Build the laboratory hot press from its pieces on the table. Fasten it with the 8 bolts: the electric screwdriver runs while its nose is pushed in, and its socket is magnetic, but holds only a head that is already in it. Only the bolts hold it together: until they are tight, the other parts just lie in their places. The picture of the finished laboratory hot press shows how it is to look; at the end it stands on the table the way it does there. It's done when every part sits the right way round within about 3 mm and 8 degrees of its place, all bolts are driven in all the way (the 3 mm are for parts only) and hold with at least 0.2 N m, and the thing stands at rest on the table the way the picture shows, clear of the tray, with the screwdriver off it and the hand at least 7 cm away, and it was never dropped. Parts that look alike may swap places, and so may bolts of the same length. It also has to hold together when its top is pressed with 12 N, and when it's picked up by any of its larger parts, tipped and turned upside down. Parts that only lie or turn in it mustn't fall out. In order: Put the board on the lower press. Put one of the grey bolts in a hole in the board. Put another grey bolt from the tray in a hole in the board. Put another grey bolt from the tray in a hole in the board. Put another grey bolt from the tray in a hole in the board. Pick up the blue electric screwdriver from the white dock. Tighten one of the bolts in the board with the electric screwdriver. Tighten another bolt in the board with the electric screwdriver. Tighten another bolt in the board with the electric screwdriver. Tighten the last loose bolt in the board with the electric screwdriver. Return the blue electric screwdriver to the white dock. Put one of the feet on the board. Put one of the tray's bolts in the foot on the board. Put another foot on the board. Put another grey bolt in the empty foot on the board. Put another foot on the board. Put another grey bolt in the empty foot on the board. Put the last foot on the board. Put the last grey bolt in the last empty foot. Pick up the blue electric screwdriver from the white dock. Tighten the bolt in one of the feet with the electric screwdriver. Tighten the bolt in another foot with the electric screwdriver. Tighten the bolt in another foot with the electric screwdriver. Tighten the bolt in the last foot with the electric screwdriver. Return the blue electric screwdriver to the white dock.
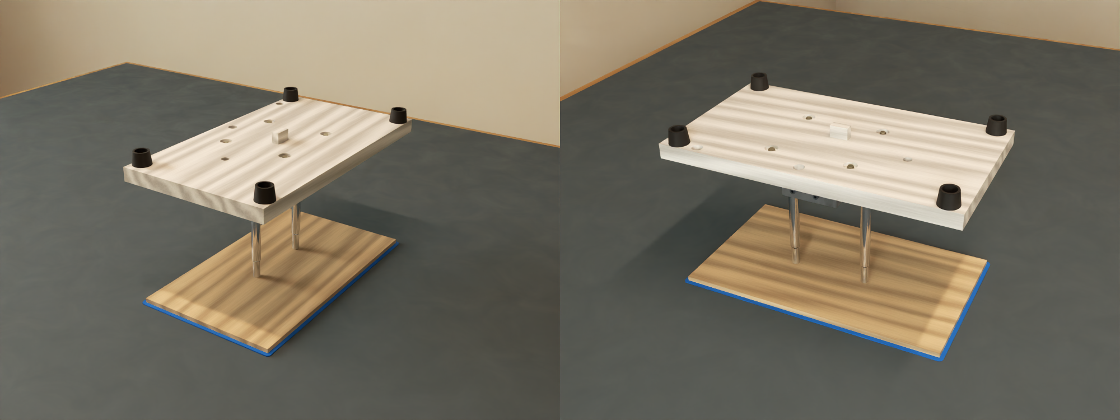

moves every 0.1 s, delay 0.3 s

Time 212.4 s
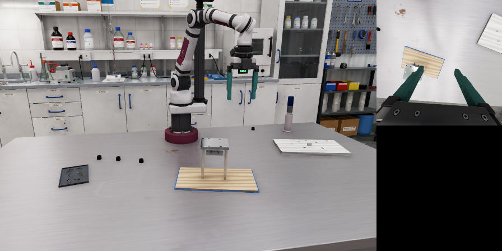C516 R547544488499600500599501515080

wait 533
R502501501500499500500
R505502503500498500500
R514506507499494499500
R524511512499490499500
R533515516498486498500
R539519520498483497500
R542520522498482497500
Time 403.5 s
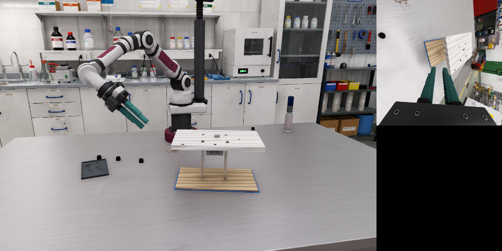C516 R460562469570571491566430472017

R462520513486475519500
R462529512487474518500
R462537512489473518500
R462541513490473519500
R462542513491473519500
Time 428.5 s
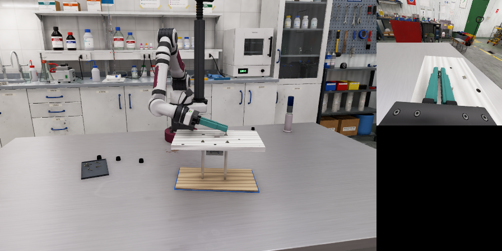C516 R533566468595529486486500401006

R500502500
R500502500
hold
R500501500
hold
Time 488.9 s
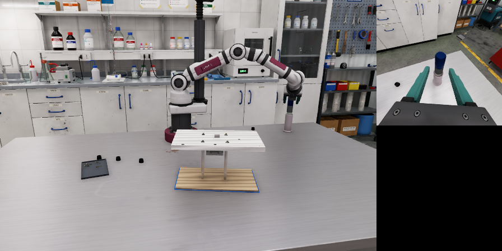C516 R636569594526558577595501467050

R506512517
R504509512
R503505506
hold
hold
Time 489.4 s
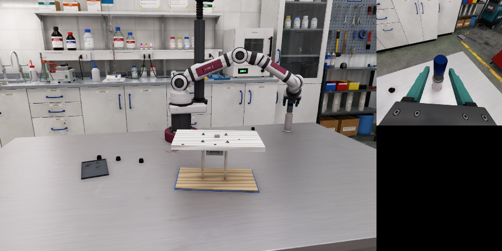C516 R638574601526558577595501468050

R500500500500500500460
R500500500500500500460
R500500500500500500460
R500499500500500499461
hold
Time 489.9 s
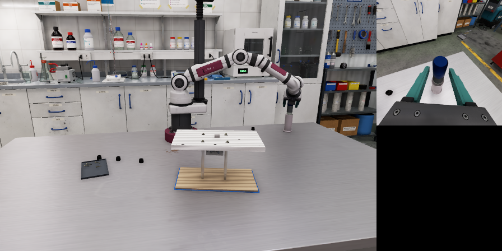C516 R639576603526558577595501467039

R500500500500500500500
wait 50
R500497500
R500493500
R500482500
R500469500
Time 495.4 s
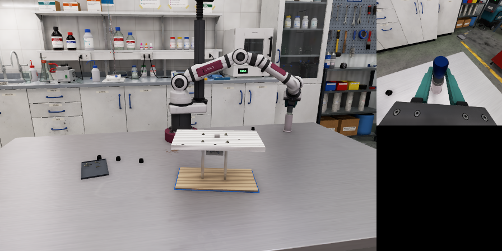C516 R639576603526558577595500467030

R500457500
R500451500
R500452500
R499458499501501500500
R494471493501502500500
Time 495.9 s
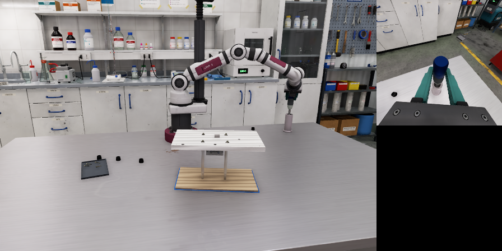C516 R639563603527558577594500467030

R488484484500504500500
R480491474500506500500
R473494466500508500500
R470496460500509500500
R468496458500510501500
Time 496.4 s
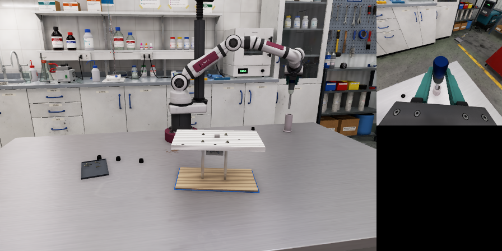C516 R635544598531558576593500462030

R467496459500510501500
R467497459499509501500
R468498458499509501500
R468498458500510501500
R468498458500510500500
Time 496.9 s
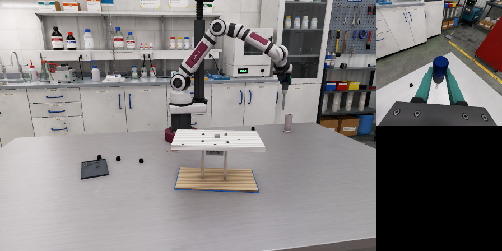C516 R620541579544557570585500447030

R468498458500510500500
R468497458500510501500
R469497458499510501500
R469497458499510501500
R468497459500511501500
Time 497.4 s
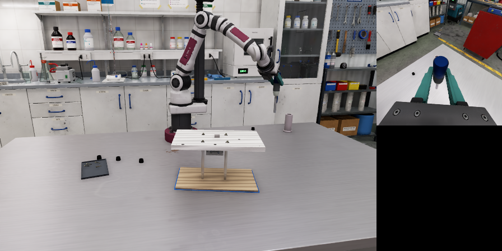C516 R601539554558556559572500430030

R469498460500511501500
R469498459500510500500
R469497459500510500500
R468497458500511501500
R468497457499511501500
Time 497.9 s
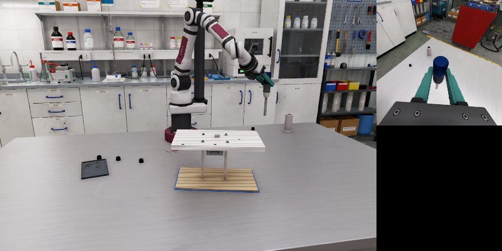C516 R585537534567557547558500418030

R469497458499511500500
R469497458500511500500
R468496458500511500500
R468496457500511501500
R469497457500511501500
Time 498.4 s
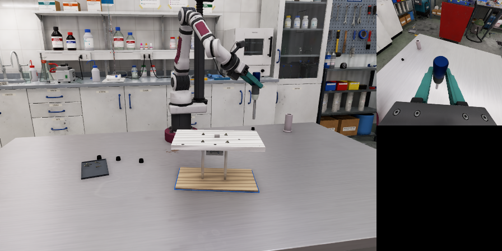C516 R567535511575557533540500409030

R469497457500511500500
R469497458500511500500
R470497459500511500500
R470497460499511500500
R475498467499510500500
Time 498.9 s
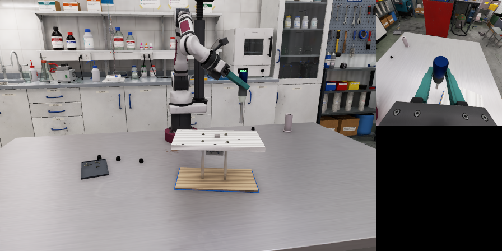C516 R550533488580557518522501402030

R482499476500507500500
R490503486500504500500
R495509494
R498509498
hold
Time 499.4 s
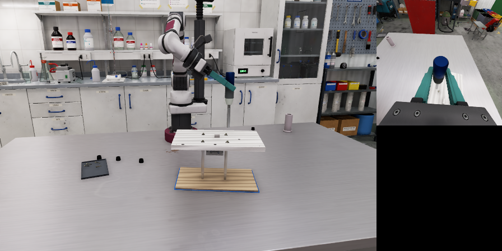C516 R536532470582557505505501400030

hold
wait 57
R500500500
R500501500
R500502500
R500502500
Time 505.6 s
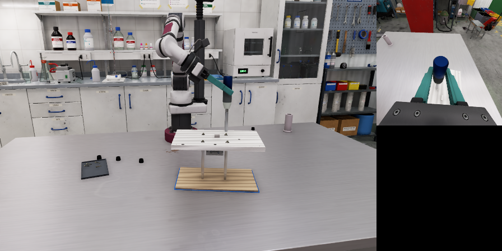C516 R535535468582557503503501400030

R500502499
hold
R500500500
R500500500
R500501500
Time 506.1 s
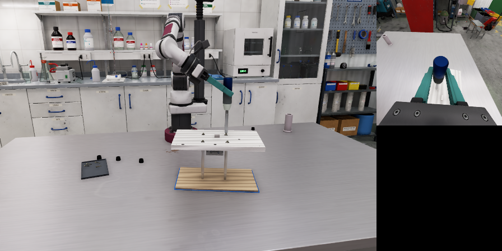C516 R535536468582557503503501400030

R499501500
R499501500
R500502500
hold
R500503500
R500504500
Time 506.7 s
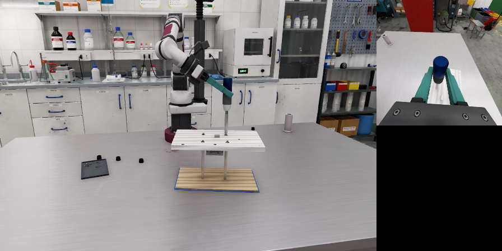C516 R535536468582557503503501400030

R500504500
R500504501
R500505501500500500500
hold
R500504500
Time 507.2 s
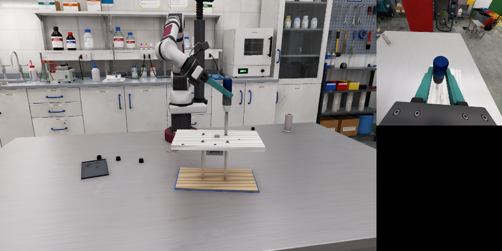C516 R534537468582557503503501400030

hold
hold
hold
hold
R500503500
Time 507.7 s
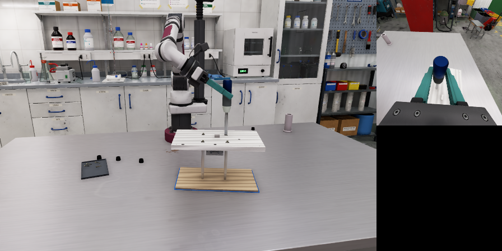C516 R534538468582557503503501400030

hold
R500503500
hold
hold
R501503500
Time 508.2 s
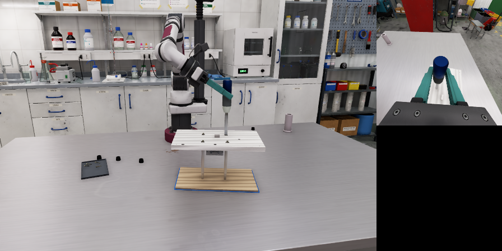C516 R534538468582557503503501400030

R501504500
hold
R500503500
hold
R500503500
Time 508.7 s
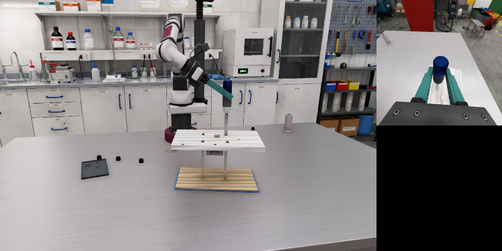C516 R534538468582557503503501400030

hold
hold
R500504500
hold
hold
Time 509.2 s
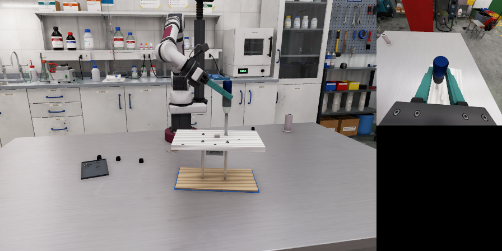C516 R534538468582557503503501400030

hold
hold
hold
hold
R500504500
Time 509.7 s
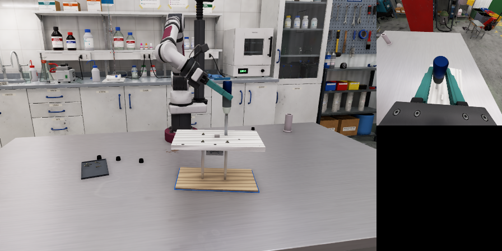C516 R534538468582557503503501400030

hold
hold
hold
hold
R501504500
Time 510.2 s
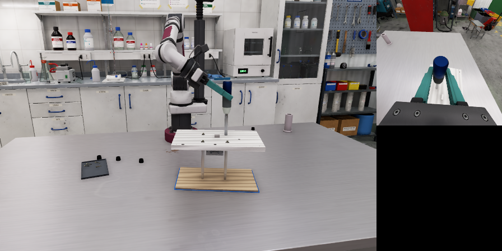C516 R534539468582557503503501400030

hold
hold
hold
hold
R500504500
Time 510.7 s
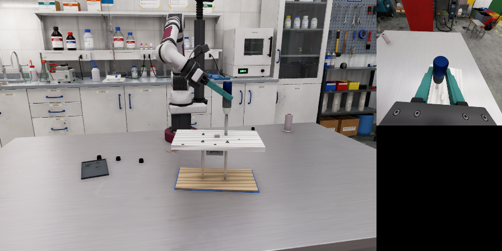C516 R534539468582557503503501400030

hold
hold
hold
hold
R500504500
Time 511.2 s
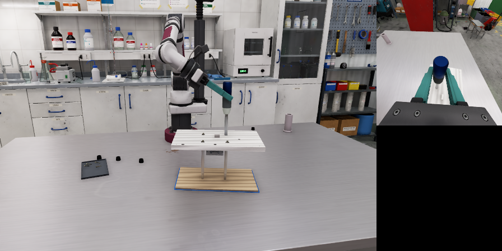C516 R534539468582557503503501400030

hold
hold
hold
hold
hold
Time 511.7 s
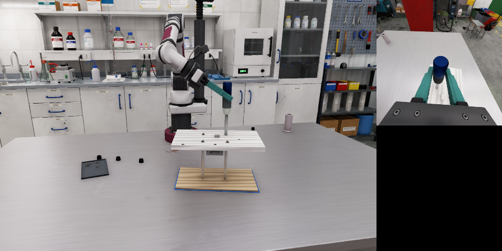C516 R534539468582557503504501400030

hold
hold
hold
hold
hold
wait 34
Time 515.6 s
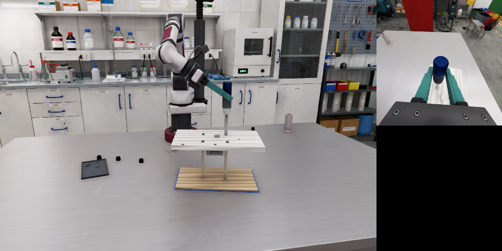C516 R534539468582557503503501400030

hold
R500499500
R500491500
R499486499
R495485496500502500500
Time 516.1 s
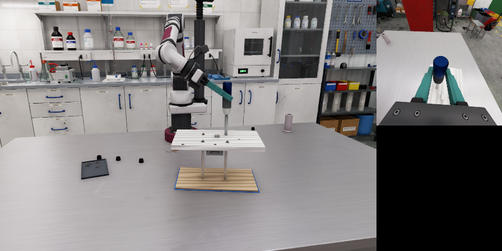C516 R534539468582557503503501400030

R488490489500504500500
R478494480500507500500
R470495475500509500500
R465496471499511500500
R467497472499510500500
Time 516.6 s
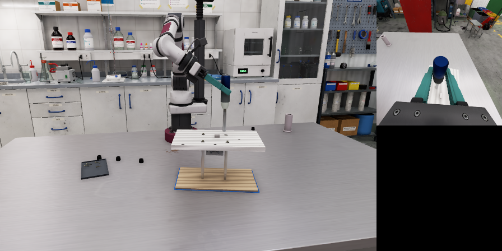C516 R531533465582557500499501400030

R475497479500508500500
R484500487500505500500
R493507493500503500500
R498509498
hold
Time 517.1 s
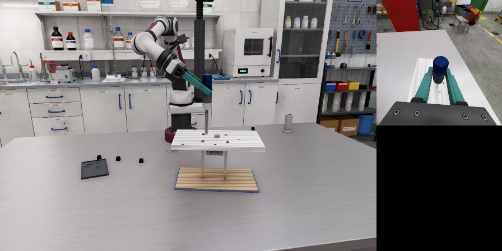C516 R515532452581558487483501401030

hold
hold
R500500500
hold
hold
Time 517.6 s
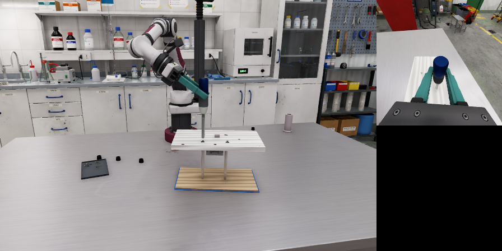C516 R514535451580558485482501402030

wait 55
R500500500
R500501499
R500502499
R499502500
R499501500
R500501500
hold
R500500500
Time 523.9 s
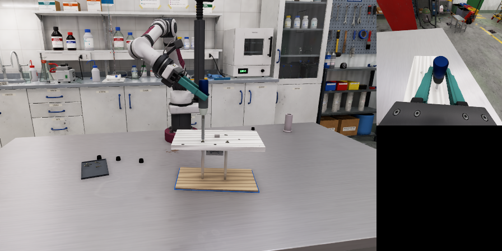C516 R513536451580558485482501402030

R499501500
hold
R499501500
R500501500
R500502500
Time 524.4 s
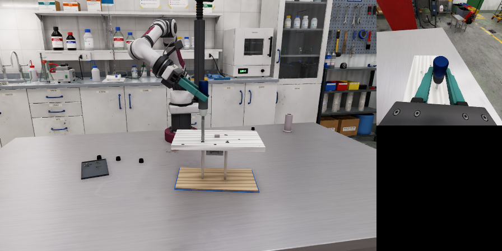C516 R513536451580558485482501402030

hold
R500502500
R500503500
R500504500
R500504500
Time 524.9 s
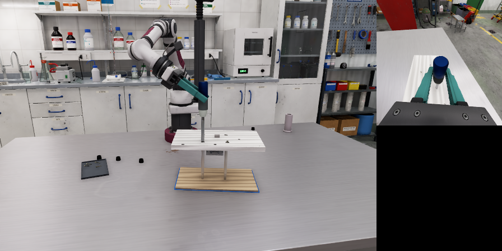C516 R513537451581557485482501402030

hold
hold
R501503500
hold
R500503500
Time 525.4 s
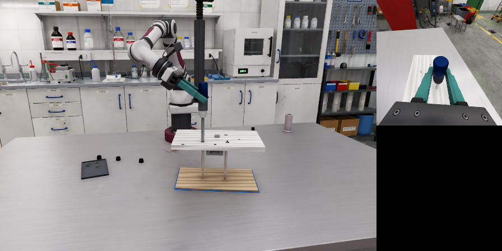C516 R513537451581557485482501402030

R500503500
hold
hold
R501504500
hold
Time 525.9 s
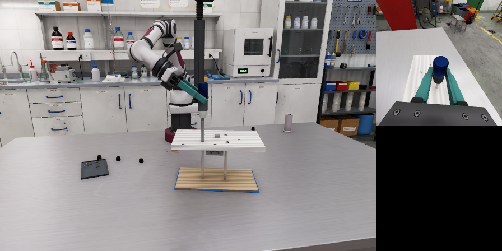C516 R513538451581557485482501402030

hold
hold
hold
R500503500
R500504500
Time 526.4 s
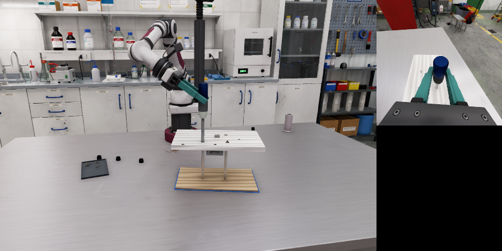C516 R513538451581557485482501402030

hold
hold
hold
hold
hold
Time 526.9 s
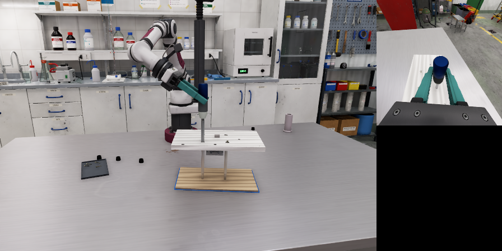C516 R513538451581557485482501402030

R500504500
hold
hold
R501504500
hold
